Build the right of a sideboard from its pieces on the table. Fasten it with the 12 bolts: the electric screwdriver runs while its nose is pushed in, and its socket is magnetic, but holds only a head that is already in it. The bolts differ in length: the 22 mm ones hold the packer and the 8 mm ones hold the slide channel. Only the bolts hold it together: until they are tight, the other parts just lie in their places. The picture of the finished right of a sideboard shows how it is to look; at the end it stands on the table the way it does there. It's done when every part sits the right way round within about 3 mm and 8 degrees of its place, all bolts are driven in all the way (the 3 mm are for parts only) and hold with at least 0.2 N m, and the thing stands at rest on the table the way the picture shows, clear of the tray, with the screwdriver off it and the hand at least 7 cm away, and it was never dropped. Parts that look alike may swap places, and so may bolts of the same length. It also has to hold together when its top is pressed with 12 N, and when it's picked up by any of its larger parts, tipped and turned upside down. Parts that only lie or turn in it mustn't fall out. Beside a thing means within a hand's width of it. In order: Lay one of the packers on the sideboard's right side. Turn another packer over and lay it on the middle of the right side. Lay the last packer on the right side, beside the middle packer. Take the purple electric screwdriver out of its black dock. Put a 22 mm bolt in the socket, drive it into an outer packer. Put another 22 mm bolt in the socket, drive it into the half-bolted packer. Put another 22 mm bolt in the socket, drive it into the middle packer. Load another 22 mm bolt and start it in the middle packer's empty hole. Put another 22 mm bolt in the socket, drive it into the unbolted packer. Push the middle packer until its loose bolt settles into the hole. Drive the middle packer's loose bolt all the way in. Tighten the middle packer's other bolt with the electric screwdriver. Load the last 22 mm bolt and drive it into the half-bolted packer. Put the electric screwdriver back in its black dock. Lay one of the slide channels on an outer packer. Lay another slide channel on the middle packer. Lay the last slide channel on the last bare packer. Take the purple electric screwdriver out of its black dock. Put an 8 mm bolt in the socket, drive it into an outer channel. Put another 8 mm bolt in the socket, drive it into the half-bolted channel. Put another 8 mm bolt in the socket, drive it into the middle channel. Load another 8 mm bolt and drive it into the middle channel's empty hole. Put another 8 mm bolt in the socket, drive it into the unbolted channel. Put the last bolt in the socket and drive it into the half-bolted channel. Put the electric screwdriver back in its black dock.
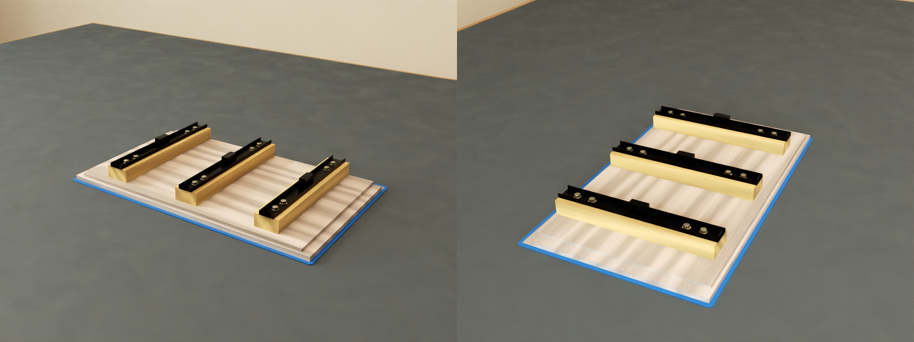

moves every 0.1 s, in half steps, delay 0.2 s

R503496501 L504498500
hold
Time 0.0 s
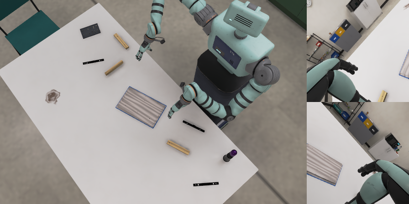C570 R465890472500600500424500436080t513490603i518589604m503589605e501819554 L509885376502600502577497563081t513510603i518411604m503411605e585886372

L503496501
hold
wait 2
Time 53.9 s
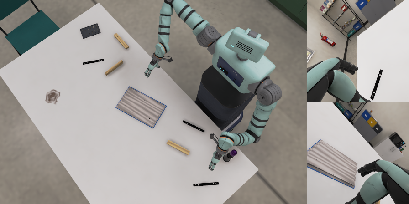C570 R476922459500600500424500436080t513490603i518589604m503589605e507835533 L565915308502600503544497590081t513510603i518411604m503410605e626921348

L579526441501544502500
L568524450501536502500
L550518463498526501500
L531508478498516501500
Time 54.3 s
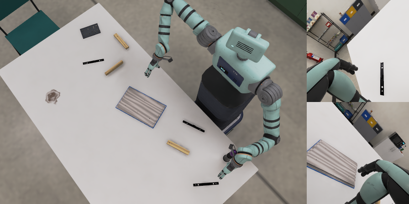C570 R476922459500600500424500436080t513490603i518589604m503589605e507835533 L583922294502600503573497569081t513510603i518411604m503410605e655915344

hold
L503498501
hold
hold
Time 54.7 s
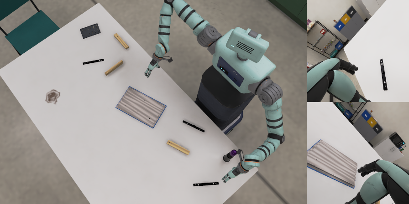C570 R476922458500600500424500436080t513490603i518589604m503589605e507835532 L586924291502600502577498563081t513510603i518411604m503410605e658914344

hold
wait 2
R506500490i500499500m500499500
R515504469500498500500
R522512442500494500500t500504501i500498501m500498500e446490434
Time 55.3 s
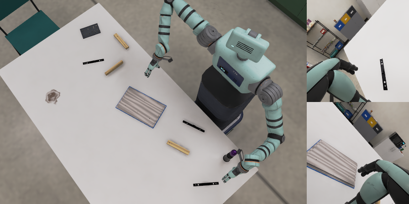C570 R476922458500600500424500436080t513490603i518589604m503589605e506835531 L587924291502600502577498564081t513510603i518411604m503410605e658914344

R531520416500492500500t500510503i500495502m500496501e434508416
R538524405500492500500t500519504i500488503m500492501e434524408
R540522404498492501500t500501500i500499500m500500499 Le495502503
R539520407498490501500t500496499m500502499e452530399
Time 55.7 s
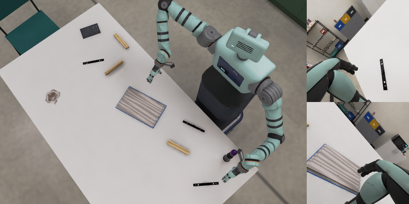C570 R482927443500600501426501432077t513496605i518585606m503586606e493836513 L586924291502600502577497564081t513510603i518411604m503410605e658915344

R539522407498490501500t500499500i500502500m500501500
R537526408498492501500t500512501i500493502m500495501
R535522404498492501500t501525501i499484503m500491501e483526388
R535520404500492500500t501522500i499486502m500492500 Le497498499
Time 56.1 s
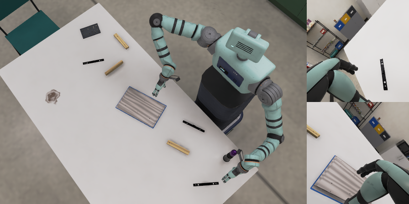C570 R490933422500600501431501428073t513498606i518584606m503585605e483843490 L587924291502600502577497564081t513510603i518411604m503410605e658915345

R535520404498490501500t501525496i499483500m500491500
R536524406498490501500t501513496i500491499m500491499e508532401
R536520406498492501500t499488498i501501497
R537524408498492501500t499477500i501510497m500499499
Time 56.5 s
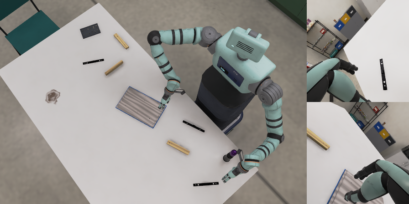C570 R498938400500600501436501423030t514527605i517564608m503575606e483849466 L587924291502600502577497564081t513510603i518411604m503410605e658915345

R536524409498490501500t499479501i501511498m500504500e530530412
R535522407498490501500t500496500i500500499m500496500
R534522405498492501500t500499500i500499500m500498500
R534524405498492501500t500496500i500503500m500502500e548532422
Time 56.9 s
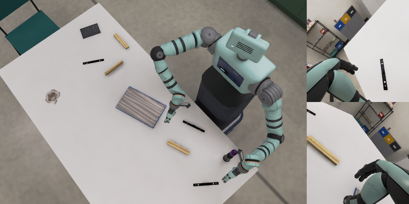C570 R506944378500600501441501419051t513509605i518571605m503573605e490856445 L587924291502600502577497564081t513510603i518411604m503410605e658915345

R533522403498492501500t500498500i500501500m500502500
R531520404498492501500t500497500i500502500m500502500
R530520407498490501500t500499500
R526516421498492501500e566534446
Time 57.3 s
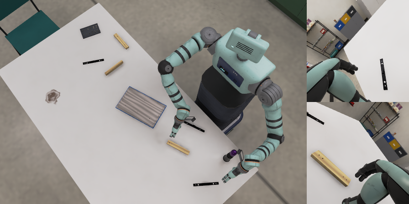C570 R514950359500600501446501416052t513507605i518572605m503572605e499861432 L587924291502600502577497564081t513510603i518411604m503410605e658915345

R518510439497494502500
R508504466
R500500488t500501500
hold
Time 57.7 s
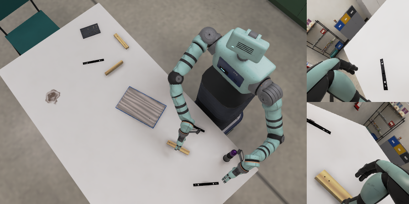C570 R521955340500600501451501413053t513506605i518572605m503572605e514870420 L587924291502600502577497564081t513510603i518411604m503410605e658915345

hold
hold
hold
hold
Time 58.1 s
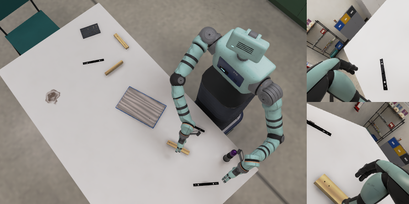C570 R520955339500600500451500413052t513507605i518572605m503572605e514870420 L587924291502600502577497564081t513510603i518411604m503410605e658915345

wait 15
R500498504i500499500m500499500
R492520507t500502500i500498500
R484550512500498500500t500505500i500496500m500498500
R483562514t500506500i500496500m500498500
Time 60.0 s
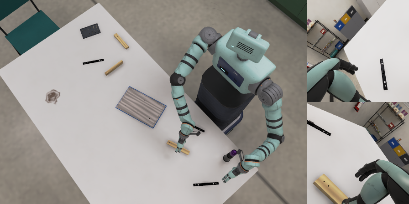C570 R520955339500600500451500413052t513507605i518571605m503572605e514872420 L587924291502600502577498564081t513510603i518411604m503410605e658915345

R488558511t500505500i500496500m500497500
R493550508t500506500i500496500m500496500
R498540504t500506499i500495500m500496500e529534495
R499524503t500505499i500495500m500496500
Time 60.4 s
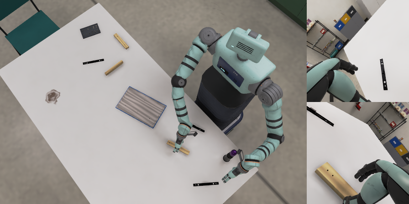C570 R516969341500600501452500412042t513513605i518567605m504569605e518883421 L587924291502600502577497564081t513510603i518411604m503410605e658915345

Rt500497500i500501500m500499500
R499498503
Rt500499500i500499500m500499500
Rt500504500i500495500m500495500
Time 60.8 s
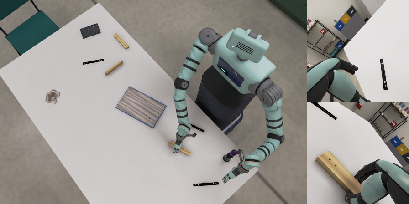C570 R516974341500600500452500412034t513517604i518563605m504565605e521885421 L587924291502600502577498564081t513510603i518411604m503410605e658915345

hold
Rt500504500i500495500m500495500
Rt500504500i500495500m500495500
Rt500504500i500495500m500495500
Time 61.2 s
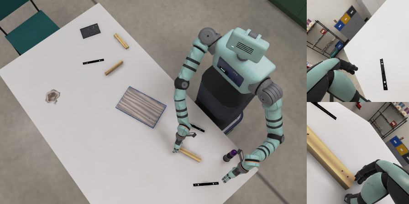C570 R516974341500600500452500412030t513518604i518560605m504561605e521885421 L587924291502600502577498564081t513510603i518411604m503410605e658915345

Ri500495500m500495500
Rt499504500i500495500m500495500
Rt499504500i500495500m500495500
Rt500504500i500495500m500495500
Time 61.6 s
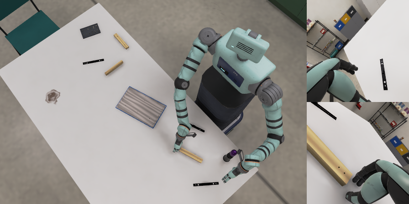C570 R516974341500600500452500412020t513522604i518554605m504556605e521885421 L587924291502600502577497564081t513510603i518411604m503410605e658915345

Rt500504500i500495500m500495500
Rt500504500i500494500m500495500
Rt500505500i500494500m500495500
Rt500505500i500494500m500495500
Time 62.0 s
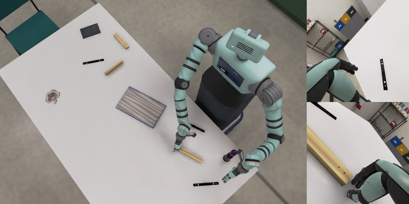C570 R516974341500600500452500412011t513526604i518549606m504550605e521885421 L587924291502600502577497564081t513510603i518411604m503410605e658915345

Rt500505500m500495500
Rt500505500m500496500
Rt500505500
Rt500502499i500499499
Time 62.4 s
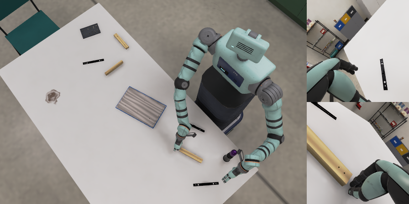C570 R516974341500600500452500412000t513532605i518542605m504544606e521885421 L587924291502600502577497564081t513510603i518411604m503410605e658915345

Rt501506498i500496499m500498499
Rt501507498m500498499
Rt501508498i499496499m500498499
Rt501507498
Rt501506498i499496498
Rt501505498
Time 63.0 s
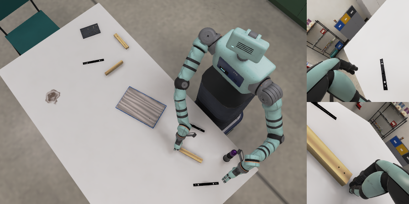C570 R516974341500600500452500412000t512534605i518541605m504541605e521885421 L587924291502600502577497564081t513510603i518411604m503410605e658915345

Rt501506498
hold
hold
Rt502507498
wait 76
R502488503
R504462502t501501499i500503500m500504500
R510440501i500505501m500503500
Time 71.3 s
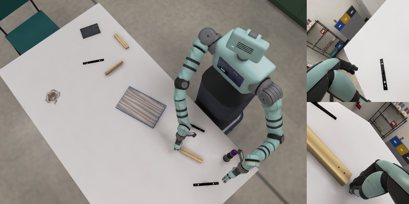C570 R516973341500600500452500412000t512534605i517540605m504541605e520885421 L587924291502600502577497564081t513510603i518411604m503410605e658915345

R530436499t501494500i500510501m500509501
R547440498500502500500t501499500i500505500m500504500
R555444496t501494500i501510500m500508500e505460484
R554452497502502499500t500490500i500512499m500510500
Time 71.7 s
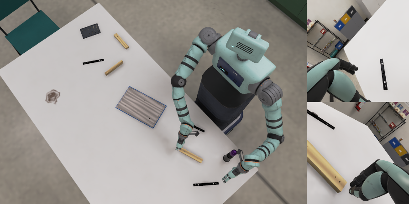C570 R522961340499600500451499413003t512531604i517546606m504548605e515875420 L587924291502600502577497564081t513510603i518411604m503410605e658915345

R532472500t500485500i500516500m500514500
Rt500482500i500517500m500517500
Rt500484500i500515500m500515500
hold
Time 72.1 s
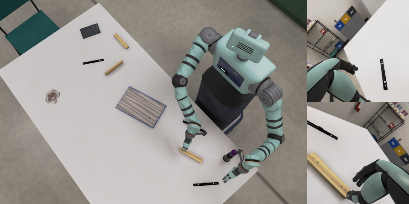C570 R530955339500600500450500413032t513517604i518562605m503562605e517870418 L587924291502600502577498564081t513510603i518411604m503410605e658915345

hold
Rt500498500
B500505500
B500517500
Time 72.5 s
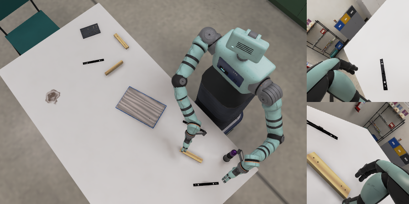C570 R530955339500600501450500413051t513507604i518572605m503571605e517870418 L587924291502600502577497564081t513510603i518411604m503410605e658915345

B500530500
B500537500
B500536500
B500526500
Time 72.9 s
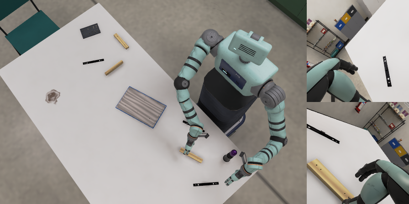C570 R536955331500600500450500413052t512507604i518572605m503571605e524870409 L594923283502600502577498564081t513510603i518411604m503410605e665915336

hold
hold
hold
hold
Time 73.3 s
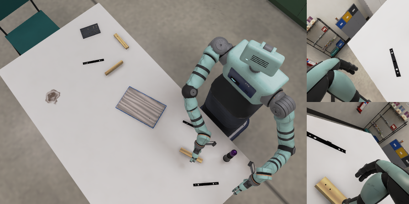C570 R542955324499600501450501413052t512507604i518572605m503571605e528870404 L600925276501600503577498564081t513510603i518411604m503410605e669915331

hold
hold
hold
hold
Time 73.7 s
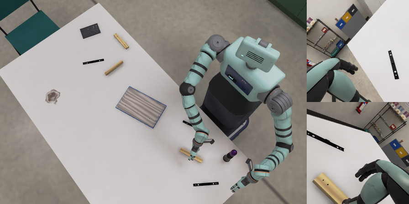C570 R541955325500600501450501413052t512507604i518572605m503571605e528870404 L598924277502600502577497564081t513510603i518411604m503410605e669915331

hold
hold
hold
hold
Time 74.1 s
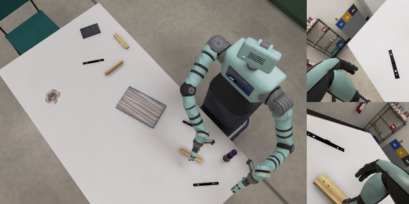C570 R541955326500600500450500413052t512507604i518572605m503571605e528870404 L598924278502600502577498564081t513510603i518411604m503410605e669915331

hold
hold
hold
hold
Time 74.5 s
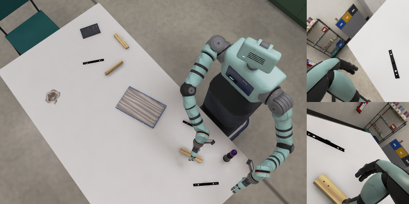C570 R541955325500600501450500413052t512507604i518572605m503571605e528870404 L598924277502600502577497564081t513510603i518411604m503410605e669915331

hold
hold
hold
hold
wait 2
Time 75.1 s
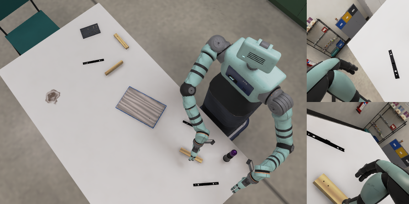C570 R541955326500600501450500413052t512507604i518572605m503571605e528870404 L598924277502600502577497564081t513510603i518411604m503410605e669915331

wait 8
R497512506t500503500i500498500m500499500
R488542511t500507500i500496500m500498500
R485562513t500507500i500495500
R486560515t500507500i500495500m500497500
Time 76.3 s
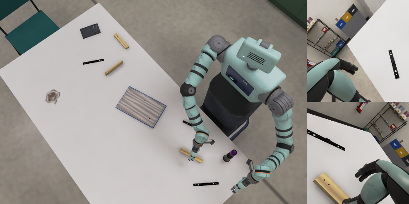C570 R540959326500600501450501413048t513509604i518570605m503570605e528874405 L598924277502600502577498564081t513510603i518411604m503410605e669915331

R491550512t500505500i500496500m500496500
R497542506t500505500i500496500m500496500
R502530503498500501500t500498500i501500500m500498500
R502512503i500501500
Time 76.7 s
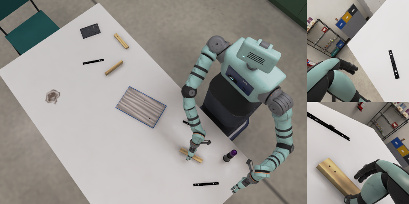C570 R538972328500600501450501413036t513516605i518565605m504566605e532884406 L598924277502600502577497564081t513510603i518411604m503410605e669915331

hold
hold
Rt500505500i500495500m500495500
hold
Ri500495500m500495500
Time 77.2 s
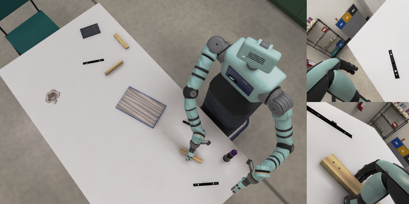C570 R538974328500600500450500413039t512513605i518565605m504566605e533885407 L598924277502600502577497564081t513510603i518411604m503410605e669915331

Rt500504500i500495500m500495500
Rt500504500i500495500m500495500
Rt500504500i500495500m500495500
Rt500499500i500501500m500497500
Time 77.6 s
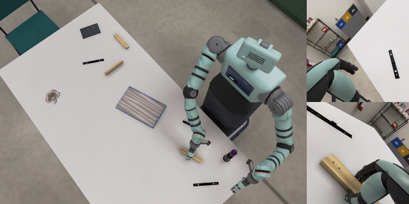C570 R538974328500600500450500413027t513519605i518559605m504559605e533885407 L598924277502600502577497564081t513510603i518411604m503410605e669915331

Rt500504499i500498499m500499499
Rt501508498i500496499m500499499
hold
Ri500495499m500498499
Rm500497499
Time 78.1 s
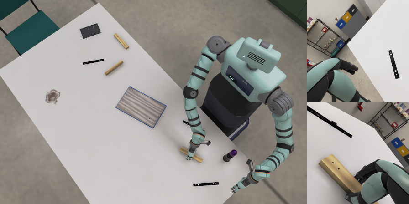C570 R538974328500600500450500413024t513521604i518557605m504558605e533885407 L598924277502600502577497564081t513510603i518411604m503410605e669915331

Rt500506499
hold
hold
Rt500507499
hold
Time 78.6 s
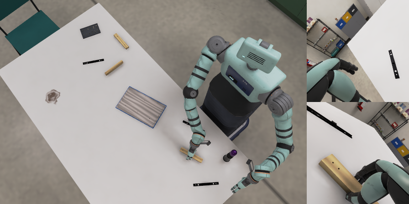C570 R538974328500600500450500413024t513520604i518557605m503557605e533885407 L598924277502600502577497564081t513510603i518411604m503410605e669915331

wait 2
R501486502e499486494
R501464502
R490448510500504500500
R473446525500510500500
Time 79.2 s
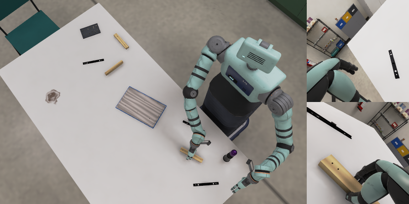C570 R538971328500600500450500413024t513520605i518557605m503557605e531882406 L598924277502600502577497564081t513510603i518411604m503410605e669915331

R456460543500518500500
R440480561500526500500e450474533
R429492570502530499500
R425494570502532499500
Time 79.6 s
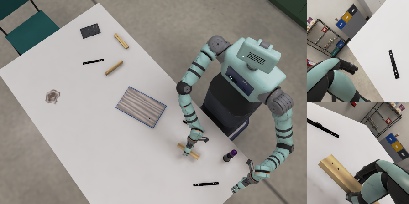C570 R529963337499600500439499421024t513520605i518557605m503557605e520874411 L598924277502600502577498564081t513510603i518411604m503410605e669915331

R423496571500532500500e456488543
R423498571500532500500
R422498569502532499500
R420496570502532499500e467490544
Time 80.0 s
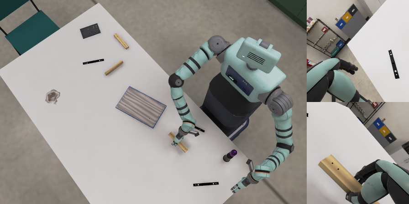C570 R512962352500600499422500438024t513520605i518557605m503557605e510871422 L598924277502600502577497564081t513510603i518411604m503410605e669915331

R423494571501530502500
R425496570501530502500
R423498571500532500500t501507498e477492541
R423498571500532500500
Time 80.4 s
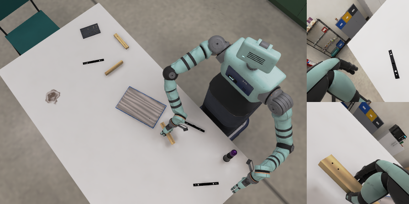C570 R494962367500600500409500458024t513520605i518557605m503557605e502869432 L598924277502600502577498564081t513510603i518411604m503410605e669915331

R424496568500532500500
R426496567503532501500
R424496568501530502500e488492532
R425494570500530500500
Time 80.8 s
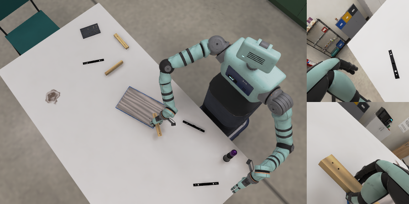C570 R477962382500600500402500482024t513521604i518557605m503557605e498868442 L598924277502600502577498564081t513510603i518411604m503410605e669915331

R426494572500532500500
R424498573501530502500
R423498571501530502500e497504523
R424498568500532500500
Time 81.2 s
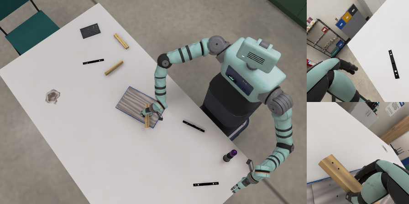C570 R460962398500600500400500505024t513521604i518557605m503557605e496867450 L598924277502600502577498564081t513510603i518411604m503410605e669915331

R426496567500532500500
R428494568501530502500
R429492570501530502500
R428494571500530500500
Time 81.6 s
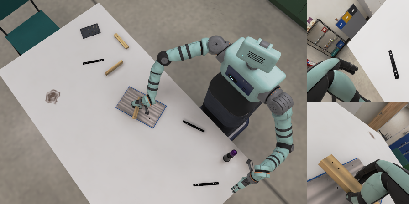C570 R442962413500600500404500529024t513521604i518557605m503557605e495869455 L598924278502600502577497564081t513510603i518411604m503410605e669915331

R437496563500528500500
R451496548501522502500
R471494530501512502500
R489494513501504502500
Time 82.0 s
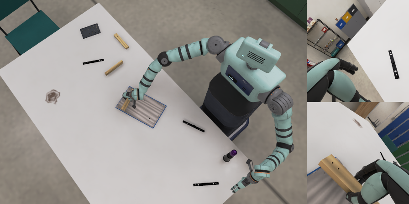C570 R428961426501600500413501549024t513521604i518557605m503557605e497875455 L598924278502600502577498564081t513510603i518411604m503410605e669915331

R499496503
hold
hold
hold
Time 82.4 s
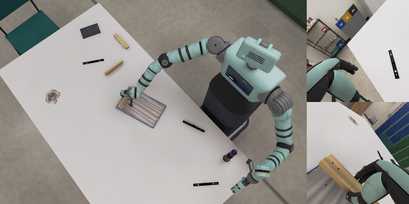C570 R426961428500600500414500550024t513521604i518557605m503557605e497877454 L598924278502600502577498564081t513510603i518411604m503410605e669915331

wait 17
Ri499495499
hold
hold
hold
